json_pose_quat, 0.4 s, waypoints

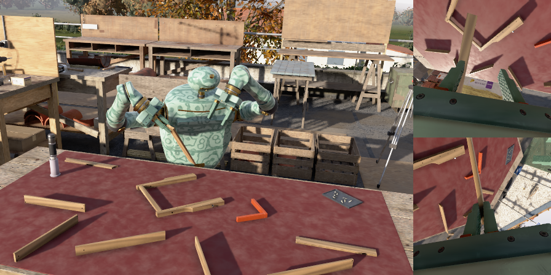R 654 -267 355, 29 72 -63, -33 69 64, 8. L 582 -49 357, 14 -50 -86, 77 59 -22, 62. Base. Camera 2070 -547 826, -90 28 -33, 28 96 3
{"right": {"position": [0.654, -0.267, 0.355], "rotation": [0.202, -0.096, 0.897, 0.380], "gripper": 0.008}, "left": {"position": [0.582, -0.049, 0.357], "rotation": [0.172, 0.401, 0.876, -0.206], "gripper": 0.062}, "base": [0.000, 0.000, 0.000]}

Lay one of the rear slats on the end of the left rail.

{"right": {"position": [0.662, -0.210, 0.338], "rotation": [0.151, -0.023, 0.870, 0.468], "gripper": 0.000}, "left": {"position": [0.586, -0.065, 0.332]}}
